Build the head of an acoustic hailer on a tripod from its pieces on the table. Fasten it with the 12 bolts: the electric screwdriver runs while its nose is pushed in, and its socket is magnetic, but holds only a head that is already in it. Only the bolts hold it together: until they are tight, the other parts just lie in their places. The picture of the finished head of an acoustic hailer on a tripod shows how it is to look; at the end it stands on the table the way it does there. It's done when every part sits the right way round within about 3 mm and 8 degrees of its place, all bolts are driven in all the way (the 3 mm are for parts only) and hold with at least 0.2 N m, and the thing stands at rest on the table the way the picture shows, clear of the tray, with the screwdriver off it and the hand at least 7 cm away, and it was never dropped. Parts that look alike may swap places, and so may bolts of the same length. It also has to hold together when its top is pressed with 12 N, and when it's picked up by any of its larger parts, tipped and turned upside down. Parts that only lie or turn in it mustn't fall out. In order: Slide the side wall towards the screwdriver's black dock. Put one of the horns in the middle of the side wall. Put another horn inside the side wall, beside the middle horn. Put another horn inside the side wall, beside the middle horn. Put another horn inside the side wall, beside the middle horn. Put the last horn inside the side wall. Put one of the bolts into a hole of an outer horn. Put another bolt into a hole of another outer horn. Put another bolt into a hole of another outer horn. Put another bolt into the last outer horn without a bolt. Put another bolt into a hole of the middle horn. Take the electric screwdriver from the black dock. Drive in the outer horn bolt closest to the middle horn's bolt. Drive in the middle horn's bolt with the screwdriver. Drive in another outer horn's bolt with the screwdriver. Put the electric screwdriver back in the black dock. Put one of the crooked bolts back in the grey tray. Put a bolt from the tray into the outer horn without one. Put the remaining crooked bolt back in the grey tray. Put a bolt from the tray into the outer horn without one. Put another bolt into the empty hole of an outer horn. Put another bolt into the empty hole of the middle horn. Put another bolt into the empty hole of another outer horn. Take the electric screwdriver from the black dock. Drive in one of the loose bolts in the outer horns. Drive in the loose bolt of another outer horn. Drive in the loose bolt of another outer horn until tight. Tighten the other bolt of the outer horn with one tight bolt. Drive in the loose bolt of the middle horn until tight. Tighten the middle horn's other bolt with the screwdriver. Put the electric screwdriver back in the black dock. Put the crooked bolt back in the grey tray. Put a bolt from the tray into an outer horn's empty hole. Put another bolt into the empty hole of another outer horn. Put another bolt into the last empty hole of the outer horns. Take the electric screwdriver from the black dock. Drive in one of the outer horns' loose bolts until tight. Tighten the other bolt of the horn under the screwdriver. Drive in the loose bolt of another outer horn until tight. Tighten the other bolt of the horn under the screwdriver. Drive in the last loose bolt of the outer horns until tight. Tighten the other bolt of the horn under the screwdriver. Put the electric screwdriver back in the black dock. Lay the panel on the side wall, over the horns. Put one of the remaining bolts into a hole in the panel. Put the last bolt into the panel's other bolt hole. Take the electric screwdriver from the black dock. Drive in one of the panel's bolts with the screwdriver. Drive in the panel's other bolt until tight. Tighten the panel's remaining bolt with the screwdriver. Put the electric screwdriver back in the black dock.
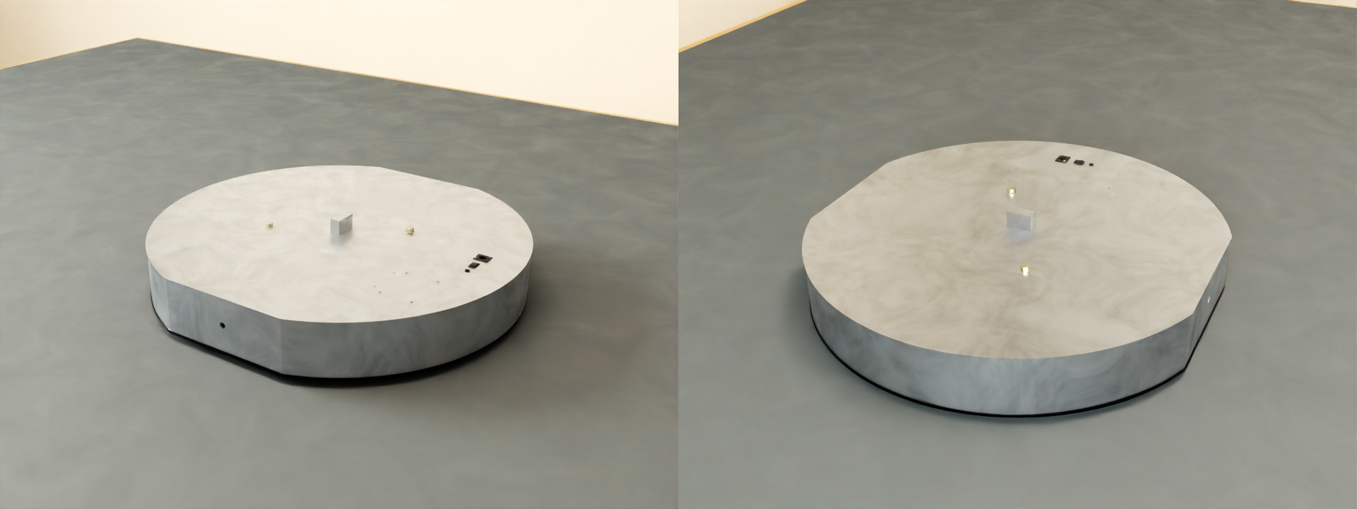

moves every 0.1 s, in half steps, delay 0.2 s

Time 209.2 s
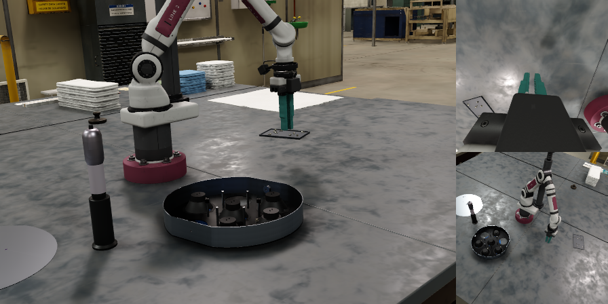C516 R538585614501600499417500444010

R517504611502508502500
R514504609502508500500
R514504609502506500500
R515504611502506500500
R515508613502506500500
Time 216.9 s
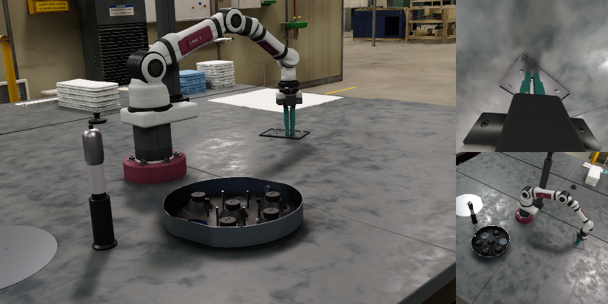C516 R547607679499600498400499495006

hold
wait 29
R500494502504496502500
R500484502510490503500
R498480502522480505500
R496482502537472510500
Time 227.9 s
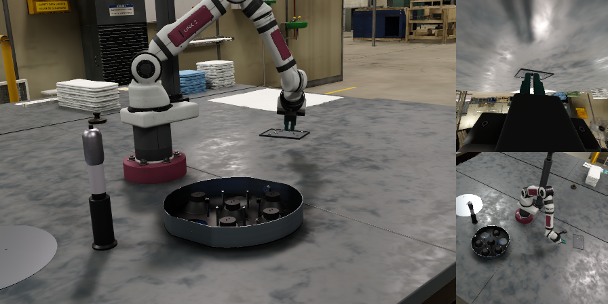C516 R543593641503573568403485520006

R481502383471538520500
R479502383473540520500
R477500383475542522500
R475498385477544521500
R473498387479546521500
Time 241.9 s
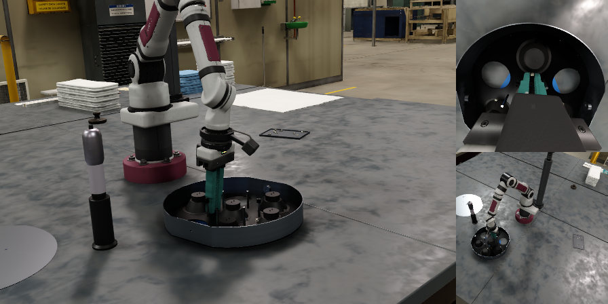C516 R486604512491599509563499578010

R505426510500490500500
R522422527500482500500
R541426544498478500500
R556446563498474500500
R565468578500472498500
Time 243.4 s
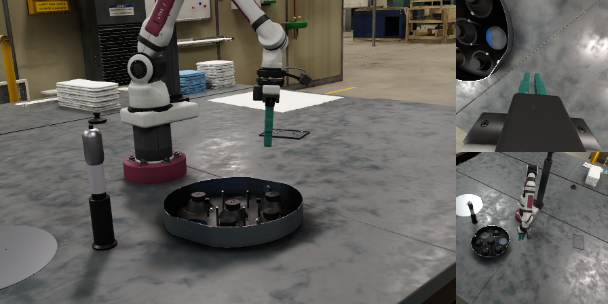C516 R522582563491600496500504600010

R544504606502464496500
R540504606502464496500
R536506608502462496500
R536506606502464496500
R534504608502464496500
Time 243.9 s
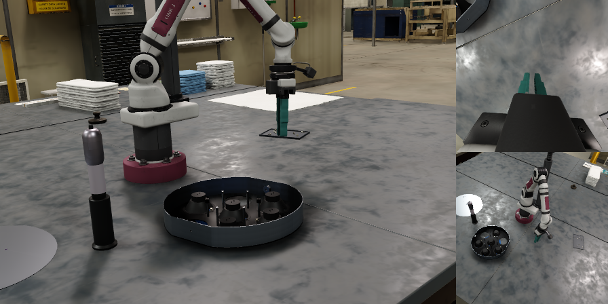C516 R534583590496600491468507595010

R530504608502464496500
R529504611502464496500
R529504612502464496500
R527506611502464496500
R527506611502464496500
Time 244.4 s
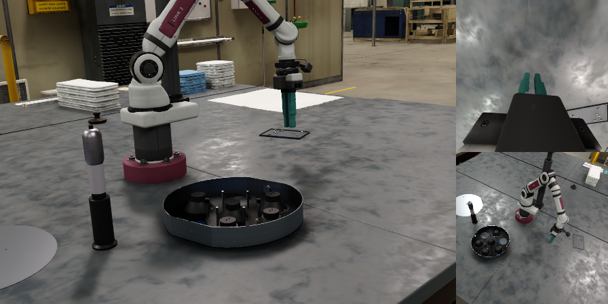C516 R542584617502599490441509580010

R525504613504466498500
R523504615504468496500
R521506615504468496500
R521508613502468496500
R519516613502468496500
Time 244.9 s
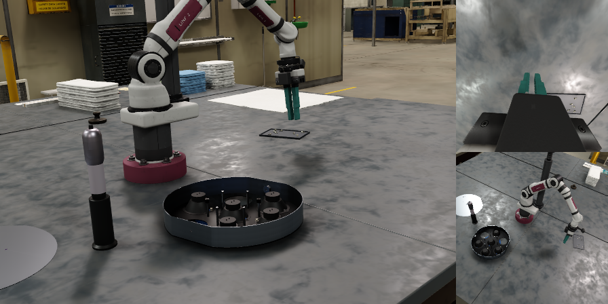C516 R548585646507599491420511560010

R517528611504468496500
R516542597504472496500
R515554581504474496500
R511560555504478498500
R508558534502484498500
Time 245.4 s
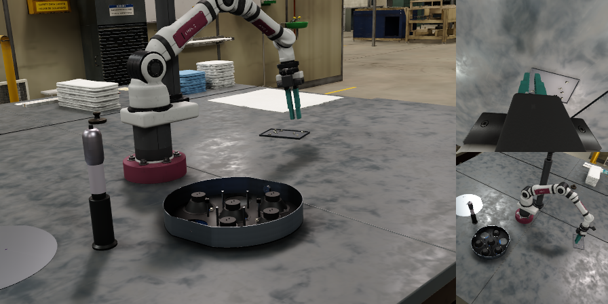C516 R552593672511599493408513538010

R505548516502490498500
R504536506502494498500
R502520500
hold
hold
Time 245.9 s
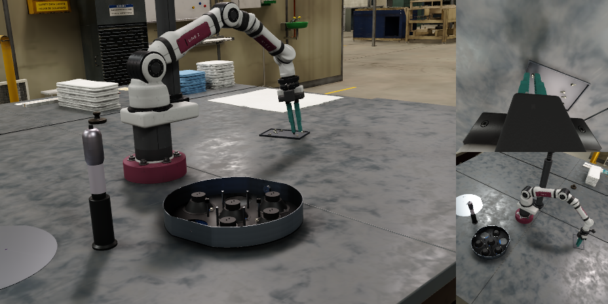C516 R553603676513599495406514530010

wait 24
R500502500
R500506502500502500500
R500514502500506500500
R500516502500508500500
R500510500500506500500
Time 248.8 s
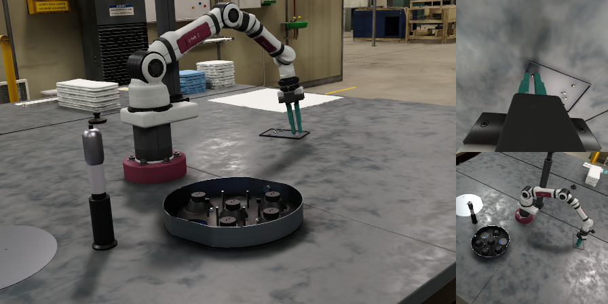C516 R553604676513599495406514531010

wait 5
R500502500
hold
R500504500
hold
hold
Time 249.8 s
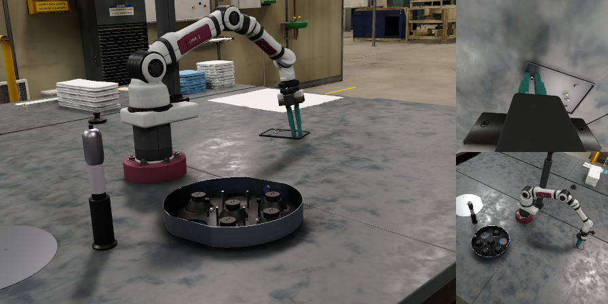C516 R553606676512599494407514534010

R500502500
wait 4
R500502500500500500497
hold
R500502500500500500497
R500502500500500500497
hold
hold
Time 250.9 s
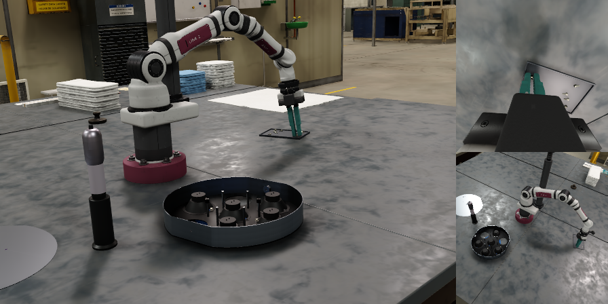C516 R553606676512599495407514534006

R500502500500500500504
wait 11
R498496500500496500500
R498482500500488500500
R494478502500474500500
R490486505500458500500
R488500507500454500500
R492510504500462502500
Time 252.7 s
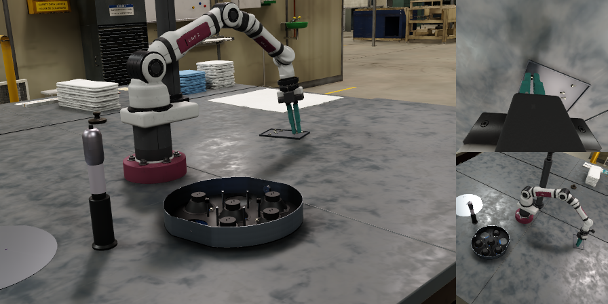C516 R552603677513599496403514522006

R496514502500476502500
R500516500
R500512500
hold
hold
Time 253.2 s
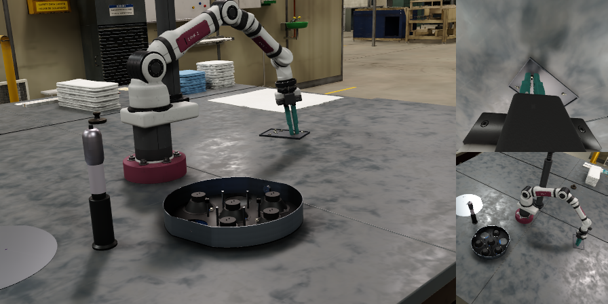C516 R551606678513599499401513498006

hold
hold
R500502500500500500515
R500502500500500500504
hold
R496502498500500500493
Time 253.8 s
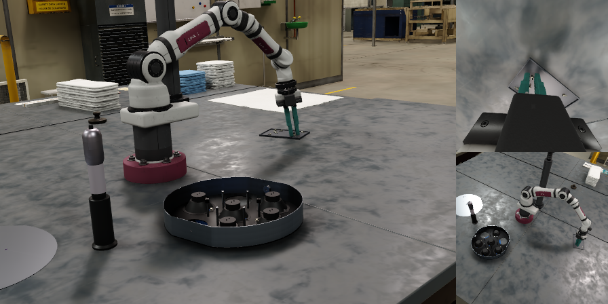C516 R551606678513599500401513498020

hold
hold
hold
R500502500500500500497
hold
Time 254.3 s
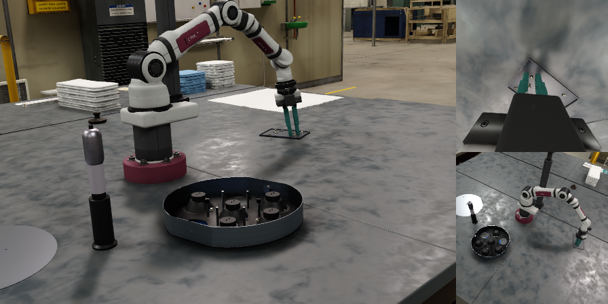C516 R551606678513599500401513498013

hold
hold
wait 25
R500492502504494502500
R500482502510486507500
R496480502521478517500
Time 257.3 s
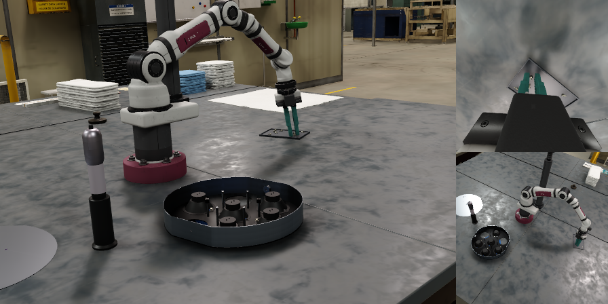C516 R551606678513599501401513497010

R494484500534470526500
R496490500548470529500
R498494500556478529500
R498496500562490524500
R500496500565500520500
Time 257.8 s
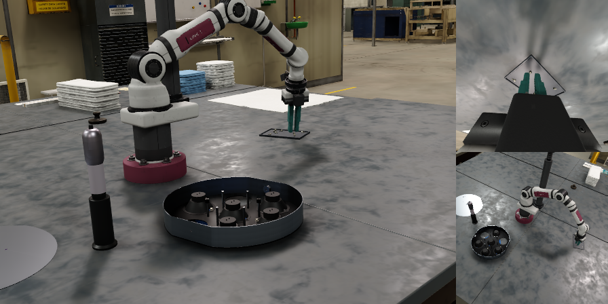C516 R549602678490594532403497477010

R502498500565508516500
R504498502565512514500
R504500502563516512500
R504502502559518511500
R504504500547516507500
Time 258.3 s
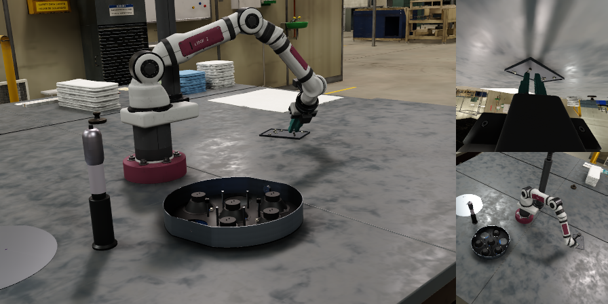C516 R550601677482561578402496480010

R504506500530512504500
R502504500516506503500
hold
hold
hold
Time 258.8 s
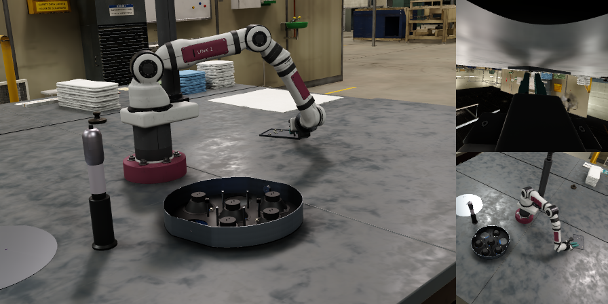C516 R551602677488539591401496488010

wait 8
R502504502
R502510502
R502512502
hold
hold
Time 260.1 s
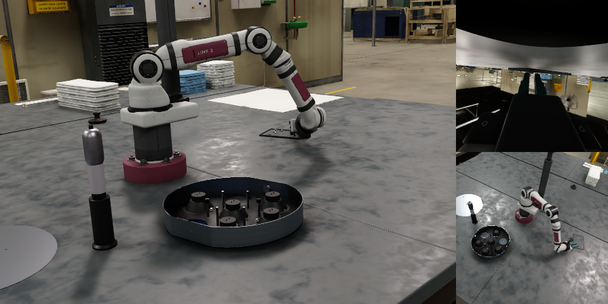C516 R551604677487539591401496488010

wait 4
R500502500
hold
hold
hold
R500502500
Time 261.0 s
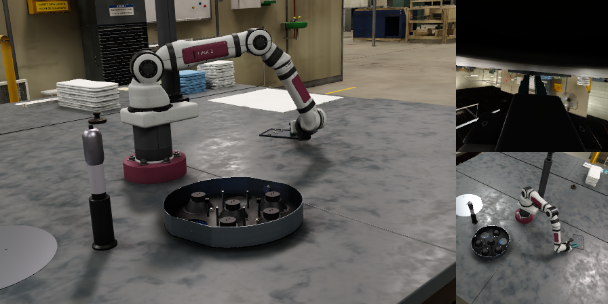C516 R551604677488539591401496488010

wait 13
R500502500500500500497
hold
R500502500500500500497
hold
hold
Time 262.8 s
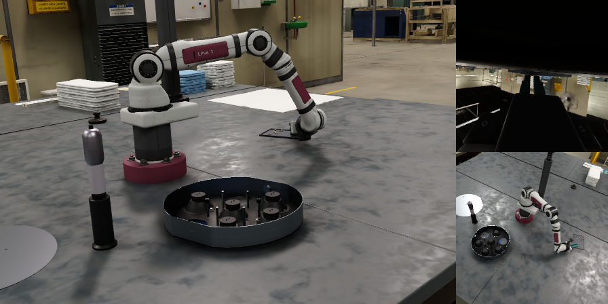C516 R551604677488538592401496488006

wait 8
R500488498
R500466496498500498500
R496450474494500494500
R491448442487500489500
R485458415485500485500
R482472397483498483500
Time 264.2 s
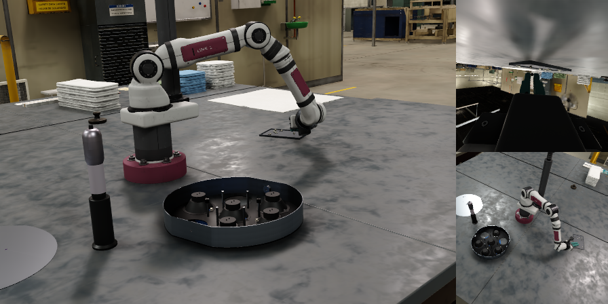C516 R551597674489542590401499489006

R480486391481496483500
R477492389479496483500
R477498389477496481500
R479500387477494481500
R479500387477494481500
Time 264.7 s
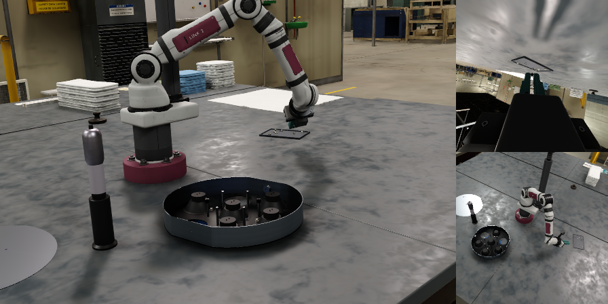C516 R545591647497557582402513488006

R477500385475494483500
R477500385473494484500
R477500385473494482500
R475500387473492482500
R473500387471492484500
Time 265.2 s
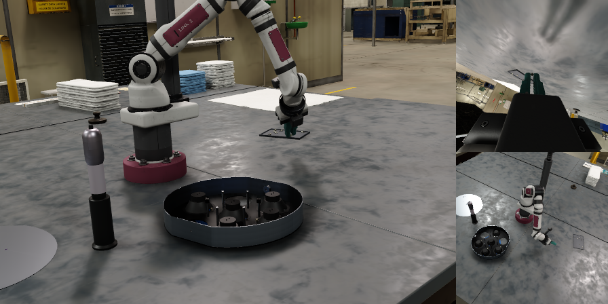C516 R540591618505572569406526480006

R471500386469492484500
R471500384469490486500
R469498386469488488500
R465498386469488488500
R461496388469488490500
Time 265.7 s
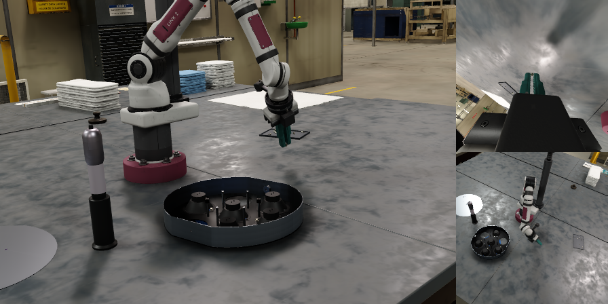C516 R532590590513585551412534466006

R459496386469488492500
R457496388470488494500
R453496391468486496500
R448496393468486498500
R443496391470486500500
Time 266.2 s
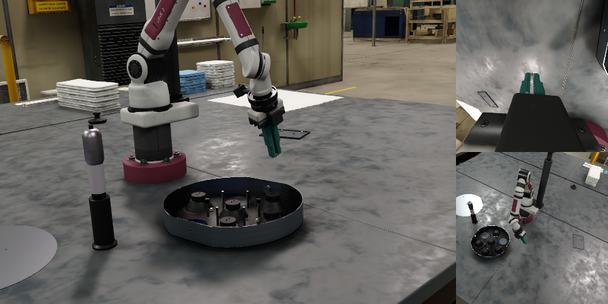C516 R521589559518594528420530447006

R440496393472484504500
R436496398472484506500
R432496402474484508500
R430498404475484510500
R432504408477486509500
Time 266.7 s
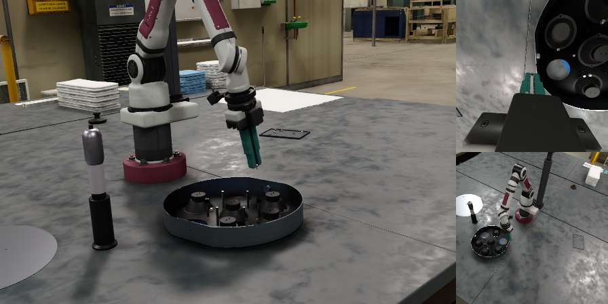C516 R507588536515598510428518433006

R437510412478486507500
R447522425482488507500
R461534444484490507500
R478540467
R491534486494498502500
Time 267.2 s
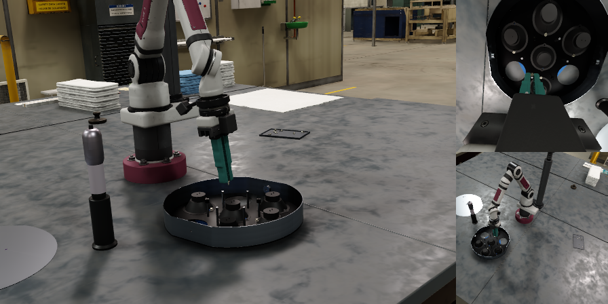C516 R491591515510599495436502423006

R498522496
R498510500
R500502500498500500500
R500500500
hold
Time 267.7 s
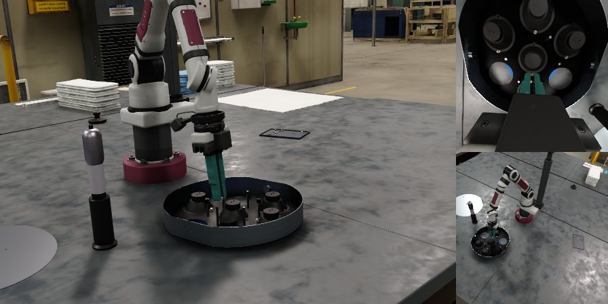C516 R489597512509599491437499422006

hold
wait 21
R498508502
R496528504
R492540506
R494528506
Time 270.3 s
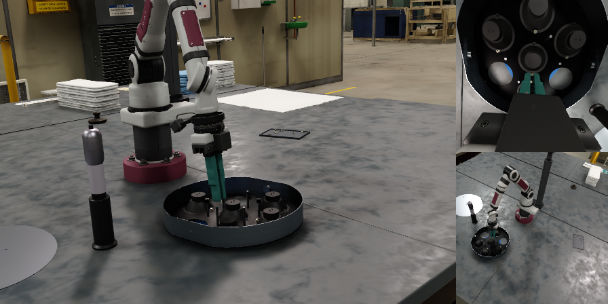C516 R489600512509599491437498422006

hold
R500500500
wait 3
R500502500
hold
R500502500
R500502500
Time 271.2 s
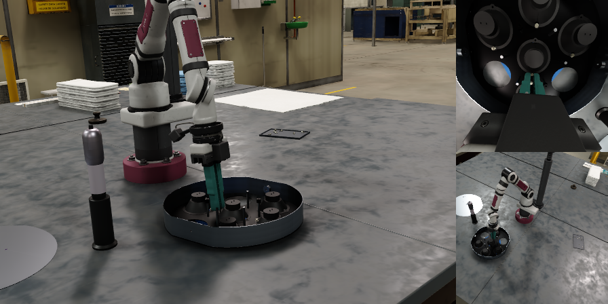C516 R488604513509599491437498422006

hold
R500502500
hold
R500504500
hold
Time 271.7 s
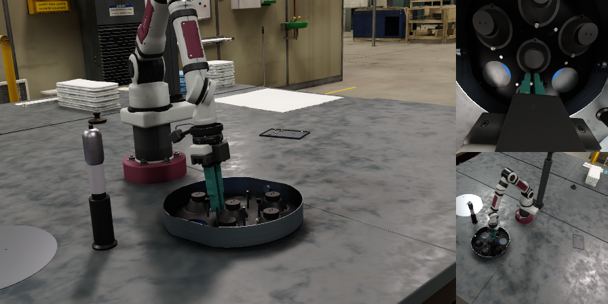C516 R488604513509599491437498422006

hold
R500502500
hold
hold
hold
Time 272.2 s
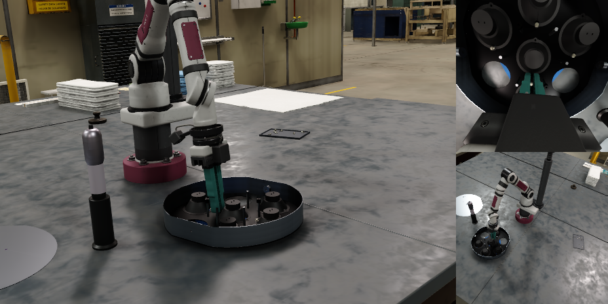C516 R488605513509599491437498422006

hold
hold
hold
R500502500
R502502500
R502502500
R502502500
R502504500
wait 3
R500502502
R500504502
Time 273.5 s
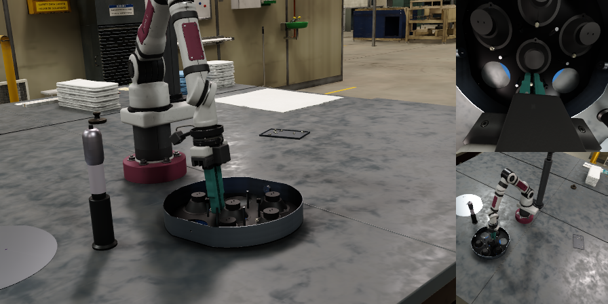C516 R488605513508599491437498422006

hold
hold
hold
hold
hold
hold
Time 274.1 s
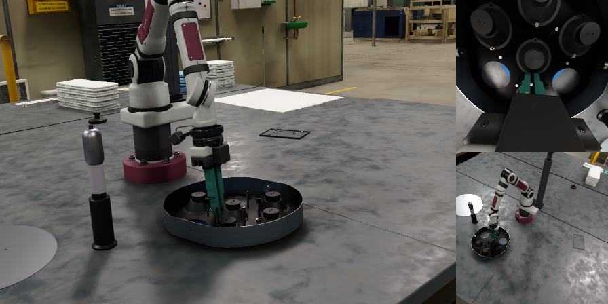C516 R488605513509599491437498422006

hold
hold
hold
hold
hold
hold
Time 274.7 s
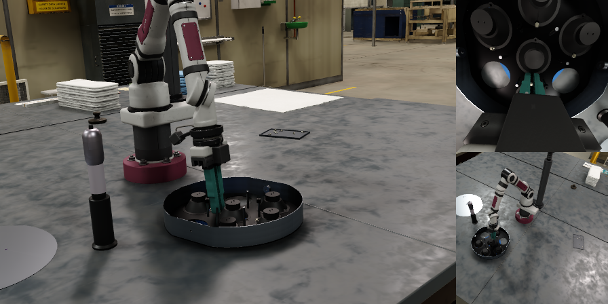C516 R488605513509599491437498422006

R500504502502500500504
hold
hold
hold
hold
